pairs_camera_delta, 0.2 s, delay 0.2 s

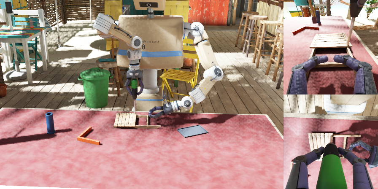R -43 -9 1811, 0 94 34, 100 2 -5, 28, tips 0 -22 145, 0 23 146. L 40 118 1785, -94 31 14, 2 -37 93, 12, tips 0 15 130, 0 -14 131. Base. Camera 828, 0 -93 -37

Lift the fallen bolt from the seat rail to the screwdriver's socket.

R: position x=+0 y=+1 z=+0 rotation rx=+0.0 ry=+0.0 rz=+0.0 grip=-15 thumb thumb_x=+0 thumb_y=+26 thumb_z=-11 index index_x=+0 index_y=-39 index_z=-21 | L: grip=+1 thumb thumb_x=+0 thumb_y=+1 thumb_z=+0 index index_x=+0 index_y=-1 index_z=+0 | base forward=+0 left=+0 turn_left=+0.0
